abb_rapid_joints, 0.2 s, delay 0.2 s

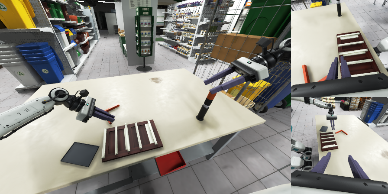R joints 52 85 -34 80 -49 89 -66, 451 -427 293, 31 70 -65, 91 -41 0, 70. L joints 76 34 -82 72 -63 64 -66, 554 61 99, -2 -68 -74, -100 3 0, 11. Torso joints 316. Base. Head -16 38. Camera 153 -24 537, 76 -22 -62, -27 -96 0
T_ROB_R: MoveAbsJ [52.2,85.3,-33.7,80.2,-49.2,89.3,-65.7], vmax, fine, tool0;
T_ROB_R: g_MoveTo 70.0;
T_ROB_L: MoveAbsJ [75.5,34.4,-82.3,71.8,-63.1,63.8,-65.5], vmax, fine, tool0;
T_ROB_L: g_MoveTo 11.0;
Set_torso [315.6];
Set_base [0.0,0.0,0.0];
Set_head [-15.9,37.9];

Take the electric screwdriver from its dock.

T_ROB_R: MoveAbsJ [57.6,81.6,-31.5,59.2,-57.3,101.2,-73.3], vmax, fine, tool0;
Set_base [0.0,-0.1,0.0];
